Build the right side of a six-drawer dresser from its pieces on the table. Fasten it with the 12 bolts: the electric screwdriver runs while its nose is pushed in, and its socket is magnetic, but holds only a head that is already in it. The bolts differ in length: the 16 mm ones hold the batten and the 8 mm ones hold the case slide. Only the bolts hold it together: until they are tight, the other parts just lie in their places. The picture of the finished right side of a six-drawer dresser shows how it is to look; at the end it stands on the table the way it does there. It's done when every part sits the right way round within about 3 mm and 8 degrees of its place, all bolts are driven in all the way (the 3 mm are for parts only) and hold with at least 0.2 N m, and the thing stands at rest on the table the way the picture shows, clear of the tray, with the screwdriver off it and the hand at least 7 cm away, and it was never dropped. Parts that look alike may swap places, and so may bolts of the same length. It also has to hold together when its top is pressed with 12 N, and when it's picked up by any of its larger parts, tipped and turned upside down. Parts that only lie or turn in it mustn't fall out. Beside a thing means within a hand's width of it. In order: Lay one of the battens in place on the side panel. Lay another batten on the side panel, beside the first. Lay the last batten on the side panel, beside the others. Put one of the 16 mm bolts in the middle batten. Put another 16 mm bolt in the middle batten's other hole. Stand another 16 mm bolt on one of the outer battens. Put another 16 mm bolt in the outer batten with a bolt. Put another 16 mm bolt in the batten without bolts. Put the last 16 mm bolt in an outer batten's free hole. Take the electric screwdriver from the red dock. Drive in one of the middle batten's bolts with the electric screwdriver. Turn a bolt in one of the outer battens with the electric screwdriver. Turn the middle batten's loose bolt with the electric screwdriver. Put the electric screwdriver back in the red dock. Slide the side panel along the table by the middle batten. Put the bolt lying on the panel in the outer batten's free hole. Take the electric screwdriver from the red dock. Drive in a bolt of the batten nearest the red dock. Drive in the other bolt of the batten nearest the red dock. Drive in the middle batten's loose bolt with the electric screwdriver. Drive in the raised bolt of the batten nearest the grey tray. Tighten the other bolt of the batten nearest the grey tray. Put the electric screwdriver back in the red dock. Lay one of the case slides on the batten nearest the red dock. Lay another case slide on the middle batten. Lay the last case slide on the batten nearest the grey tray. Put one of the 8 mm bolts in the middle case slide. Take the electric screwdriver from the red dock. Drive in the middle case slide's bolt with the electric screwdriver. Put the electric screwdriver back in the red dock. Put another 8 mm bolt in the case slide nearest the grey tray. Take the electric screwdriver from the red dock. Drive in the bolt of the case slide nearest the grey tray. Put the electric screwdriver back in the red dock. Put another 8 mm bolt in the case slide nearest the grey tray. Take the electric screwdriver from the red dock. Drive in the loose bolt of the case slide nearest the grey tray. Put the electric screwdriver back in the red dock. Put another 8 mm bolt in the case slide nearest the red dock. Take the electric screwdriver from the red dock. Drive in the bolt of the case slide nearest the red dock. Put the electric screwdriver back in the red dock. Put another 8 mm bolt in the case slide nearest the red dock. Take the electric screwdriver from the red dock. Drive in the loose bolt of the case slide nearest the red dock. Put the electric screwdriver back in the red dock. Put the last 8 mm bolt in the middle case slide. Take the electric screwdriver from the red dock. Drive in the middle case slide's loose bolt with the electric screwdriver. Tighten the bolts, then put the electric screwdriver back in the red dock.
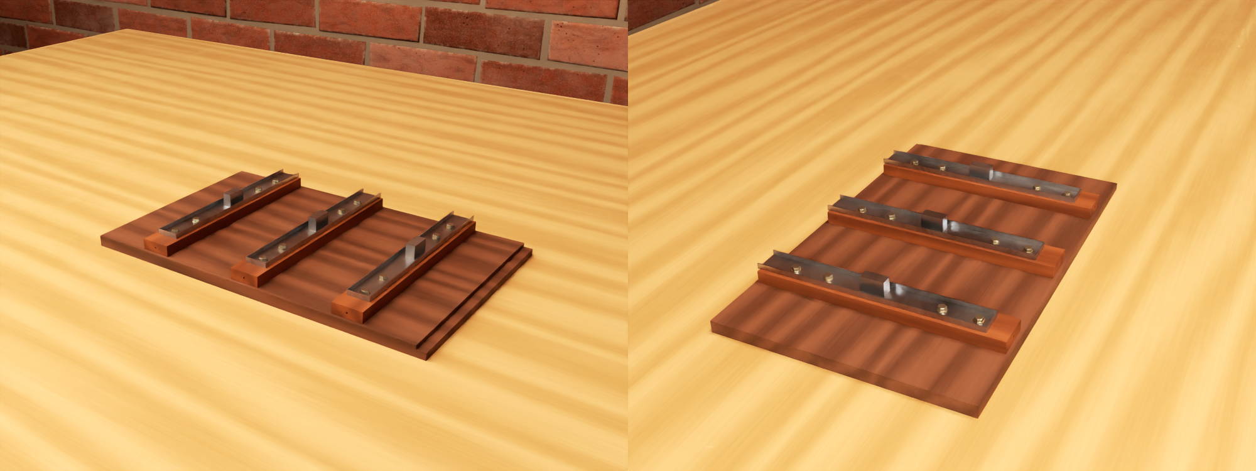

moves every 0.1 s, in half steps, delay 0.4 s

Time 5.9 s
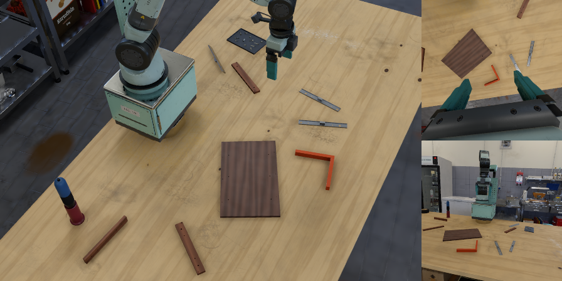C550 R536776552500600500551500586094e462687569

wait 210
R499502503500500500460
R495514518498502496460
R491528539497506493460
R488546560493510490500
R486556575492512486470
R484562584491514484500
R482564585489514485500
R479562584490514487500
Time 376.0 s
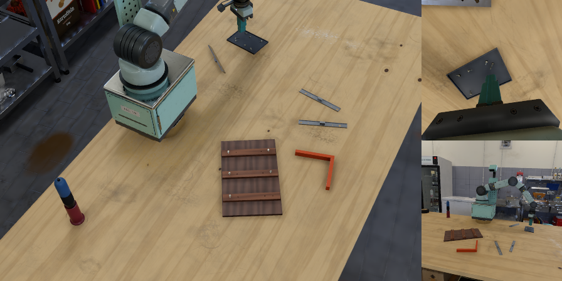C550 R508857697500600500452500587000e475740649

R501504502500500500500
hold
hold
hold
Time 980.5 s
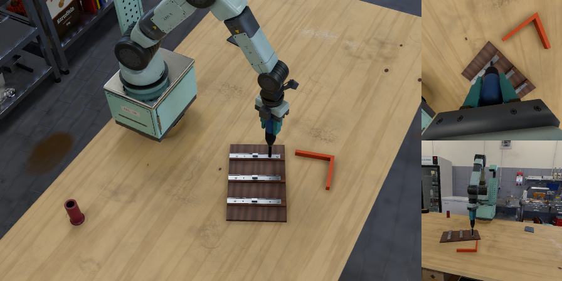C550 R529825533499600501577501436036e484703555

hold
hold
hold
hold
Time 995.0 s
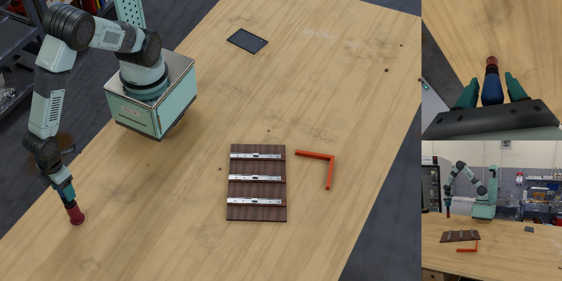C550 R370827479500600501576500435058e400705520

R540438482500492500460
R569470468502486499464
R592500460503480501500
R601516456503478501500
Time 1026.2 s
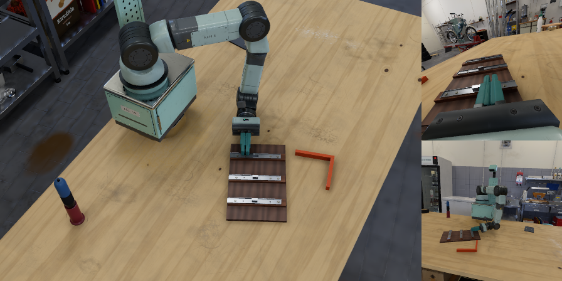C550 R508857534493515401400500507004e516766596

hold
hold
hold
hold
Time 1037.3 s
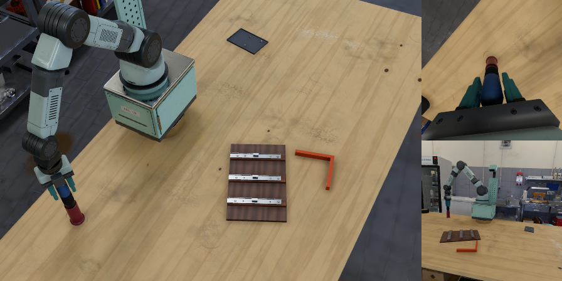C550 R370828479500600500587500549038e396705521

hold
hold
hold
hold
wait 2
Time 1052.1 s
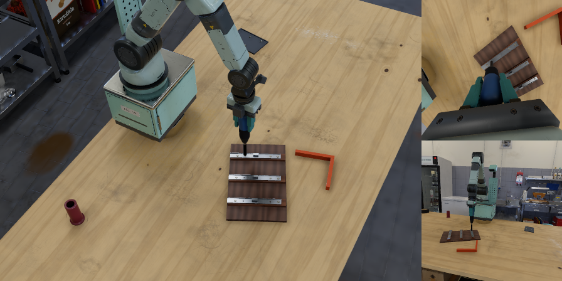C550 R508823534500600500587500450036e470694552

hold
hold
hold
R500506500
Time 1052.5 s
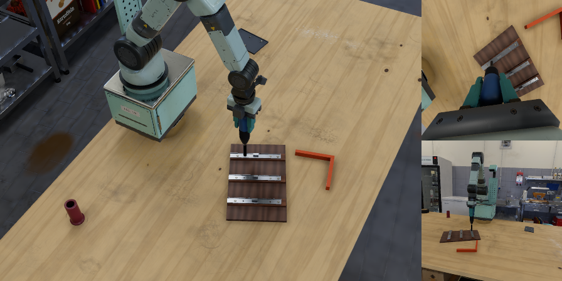C550 R508824534500600500587500450036e471695552

hold
hold
hold
hold
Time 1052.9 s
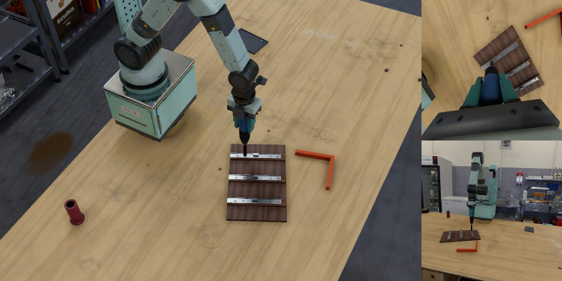C550 R508824534500600500587500450036e471695552

R500506500
hold
hold
hold
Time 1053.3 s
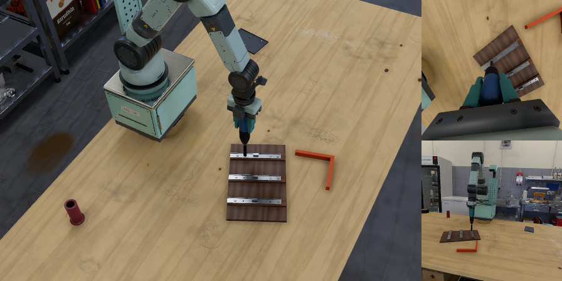C550 R508824534500600500587500450036e471695552

hold
Re518502525
hold
R501504502
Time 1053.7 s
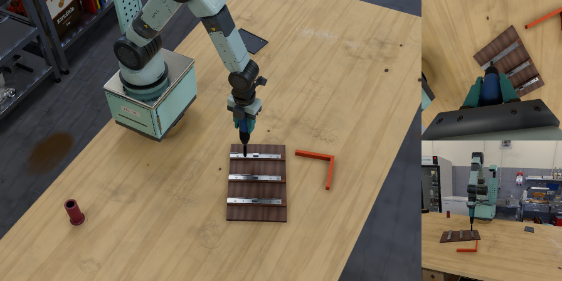C550 R508824534499600500587501450036e472695552

hold
R500506500
hold
hold
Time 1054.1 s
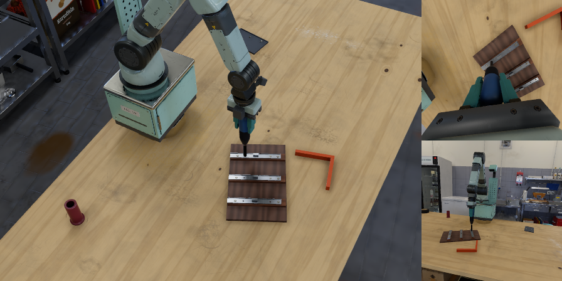C550 R508824534499600500587501450036e473695555

hold
R500506500
hold
hold
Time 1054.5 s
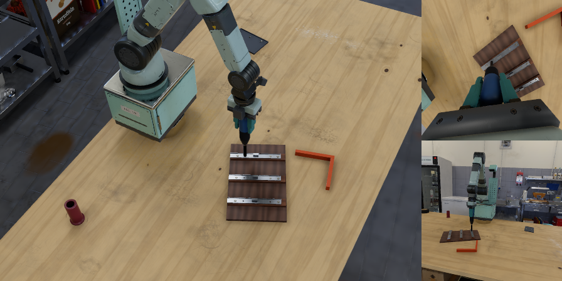C550 R508825534499600500587501450036e474695555

hold
hold
hold
R500506500
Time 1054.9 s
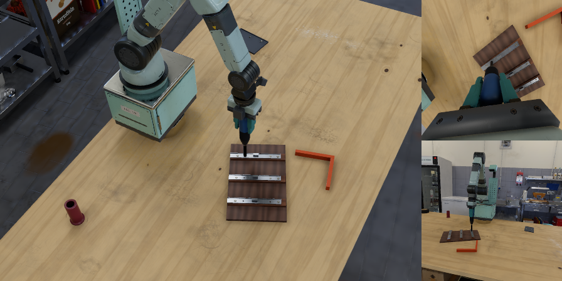C550 R508825534499600500587501450036e474695555

hold
hold
hold
hold
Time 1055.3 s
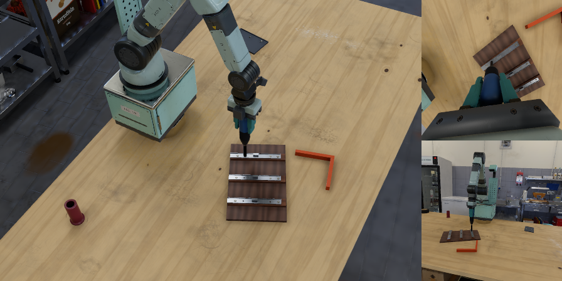C550 R508825534499600500587501450036e474695555

hold
hold
hold
hold
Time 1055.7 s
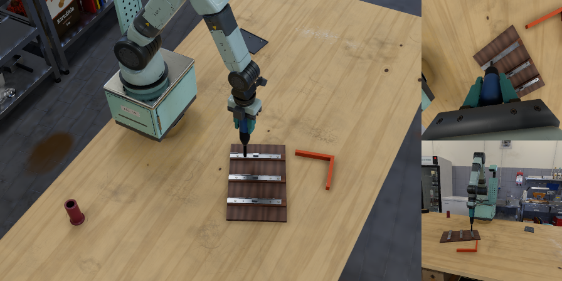C550 R508825534499600500587501450036e474695555

hold
Re516504521
hold
hold
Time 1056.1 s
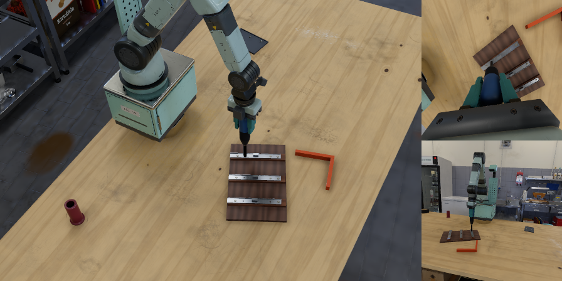C550 R508825534499600500587501450036e474695555

hold
hold
hold
hold
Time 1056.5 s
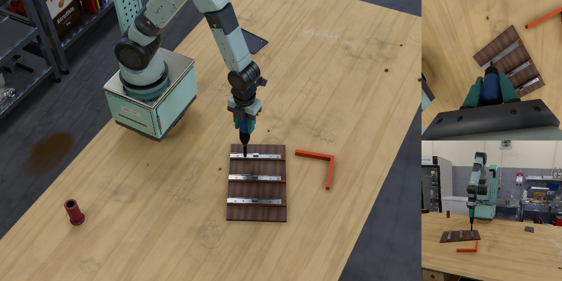C550 R508825534499600500587501450036e476696558

hold
hold
hold
hold
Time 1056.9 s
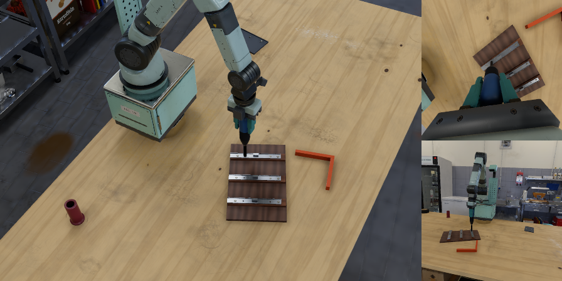C550 R508825534499600500587501450036e476696558

hold
hold
hold
hold
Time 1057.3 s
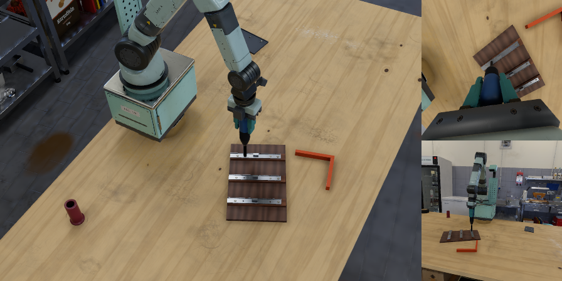C550 R508825534499600500587501450036e476696558

hold
hold
hold
hold
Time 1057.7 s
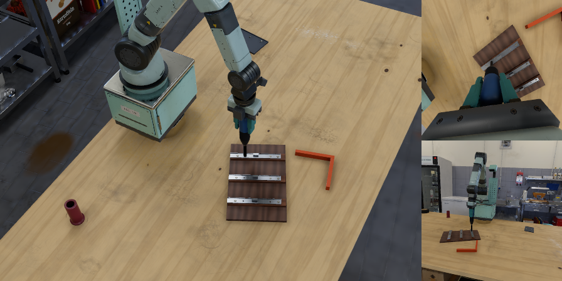C550 R508825534499600500587501450036e476696558

hold
R498504501501502497500
R497502497503502497500
R492500493508500494500
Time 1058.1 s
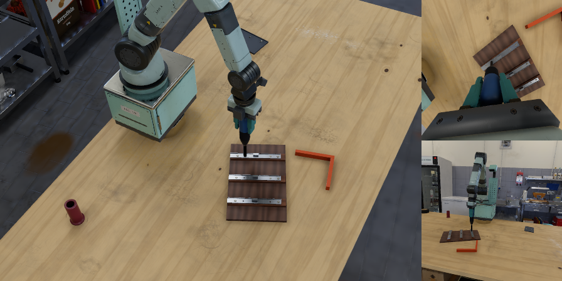C550 R508825534499600500587501450036e476696558

R485500482515500489500
R480502476519500485500
R478504471523500483500
R478508471525500482500
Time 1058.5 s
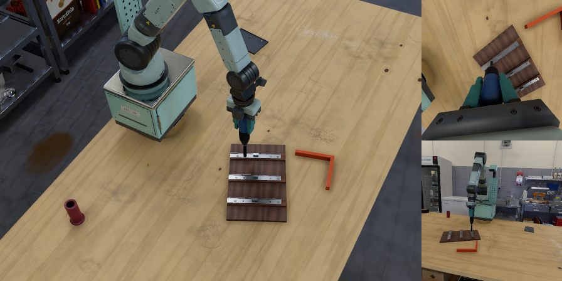C550 R507825534501600501586500449036e475695557

R476510471523500483500
R479510472519500485500
R480510476517500488500
R485506482512500492500
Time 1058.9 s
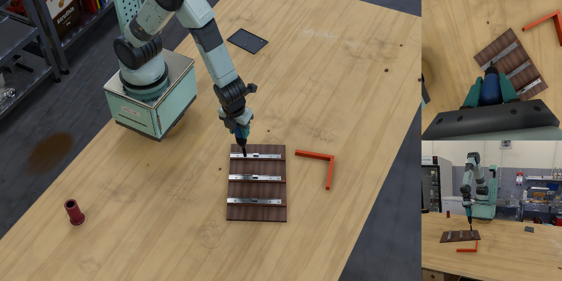C550 R503825528512598516586498449036e466695543

R491496491505500496500
R497484497
R501476502499500503500
R502472504497500503500
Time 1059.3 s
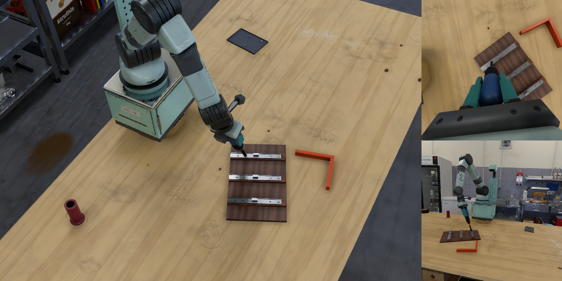C550 R499827523524592531586495449036e455700527

R499466503494500505500
R487464495494500505500
R461466478494500505500
R436472461495500504500
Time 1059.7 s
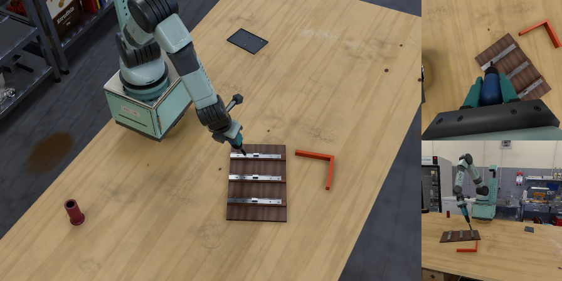C550 R499824523524592531586495449036e453699527

R418472451495500502500
R407472446494500505500
R405472447494500505500
R406474448494500505500
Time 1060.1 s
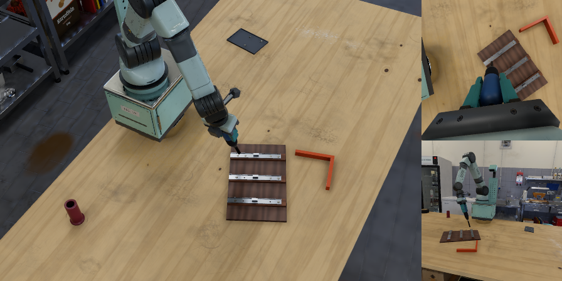C550 R493817520520594526586496449036e451693534

R402474448494500505500
R401474451492500506500
R401476453492500506500
R403478456494500505500
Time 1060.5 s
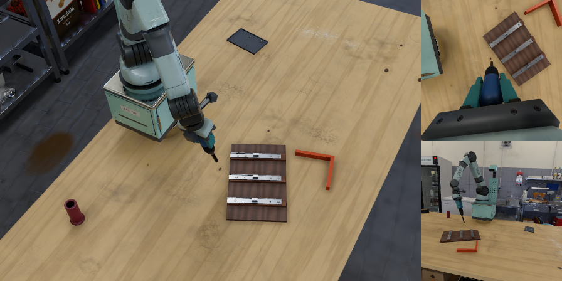C550 R475812510518596522586496449036e443690538

R399480458494500505500
R398480459494500505500
R397480461494498505500
R396480464494500505500
